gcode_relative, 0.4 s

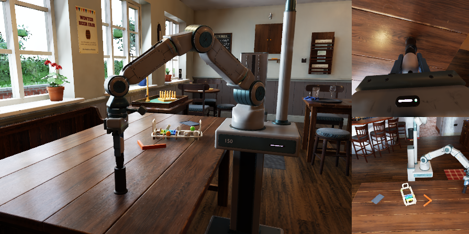R 552 -384 151, 0 0 -100, 95 30 0, 34. Base. Camera 1313 99 444, -92 -33 -19, -34 94 0

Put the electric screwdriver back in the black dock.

G91 G1 X0.2 Y0.0 Z-3.2 A0.0 B0.0 C0.0 S0.2
